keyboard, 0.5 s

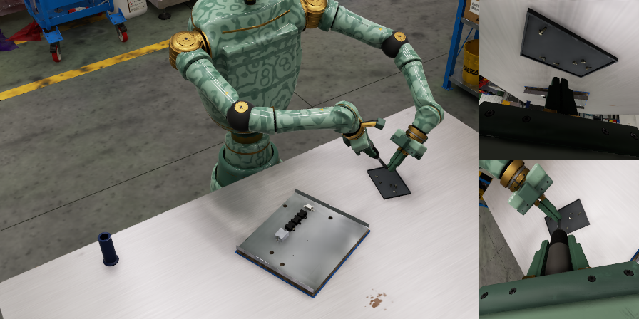R 345 1189 1448, 50 82 29, 8 29 -95, 29. L 432 1317 1500, -58 74 -33, 50 0 -87, 2. Base. Camera 1380, -4 64 77, 100 5 0

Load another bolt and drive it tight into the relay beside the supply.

R> x29 L> a2 r2 s1 x2
